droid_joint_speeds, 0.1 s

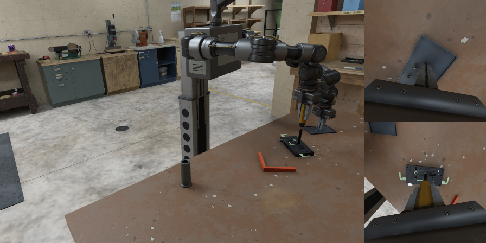R joints 90 7 -98 65 -83 4 86, 603 -102 173, 0 0 -100, 88 -47 0, 28. L joints 76 4 -111 36 -66 9 7, 642 181 15, 0 1 -100, 87 -49 0, 3. Torso joints 763. Base. Camera 857 -1283 624, -60 70 -39, 77 63 -5

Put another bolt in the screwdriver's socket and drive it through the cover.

[0.00, 0.01, 0.01, 0.02, 0.00, -0.01, 0.01, 1.00, 0.04, 0.05, 0.05, 0.13, -0.04, -0.06, 0.05, 1.00, 0.000, 0.000, 0.000, 0.00]
